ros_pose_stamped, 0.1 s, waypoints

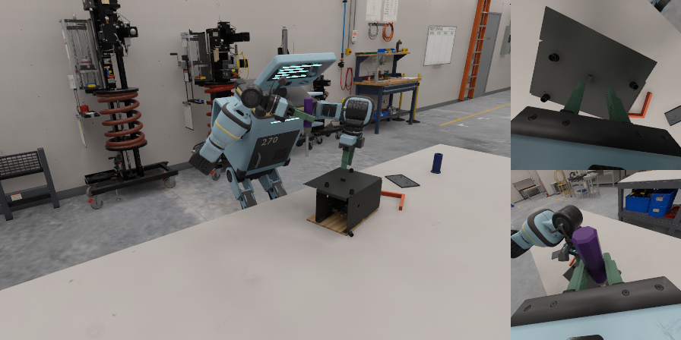R 566 -203 416, 53 76 -38, 82 -57 0, 28. L 586 -30 218, -11 -4 -99, -35 94 1, 40. Base. Camera 1352 -924 624, -79 50 -35, 54 84 -4
right_pose: {position: {x: 0.5664, y: -0.2029, z: 0.4158}, orientation: {x: -0.735, y: -0.384, z: -0.495, w: 0.259}}
right_gripper: {position: 0.0282}
left_pose: {position: {x: 0.5862, y: -0.0303, z: 0.2181}, orientation: {x: 0.179, y: -0.982, z: 0.008, w: 0.058}}
left_gripper: {position: 0.0398}
base: {forward: 0.0000, left: 0.0000, turn_left: 0.000}

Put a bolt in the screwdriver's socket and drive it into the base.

right_pose: {position: {x: 0.5658, y: -0.2024, z: 0.4159}, orientation: {x: -0.734, y: -0.386, z: -0.495, w: 0.258}}
right_gripper: {position: 0.0000}
left_pose: {position: {x: 0.5894, y: -0.0437, z: 0.2062}, orientation: {x: 0.133, y: -0.991, z: -0.001, w: 0.028}}
left_gripper: {position: 0.0358}
base: {forward: -0.0001, left: 0.0004, turn_left: 0.001}
